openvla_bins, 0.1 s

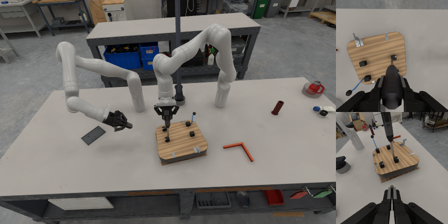R -238 82 979, 82 39 41, -9 81 -57, 2. L -4 23 895, 4 72 69, -100 5 1, 30. Camera 929, -5 -71 -71

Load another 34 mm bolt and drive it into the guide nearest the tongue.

132 125 125 119 126 122 0 128 128 128 128 128 128 59
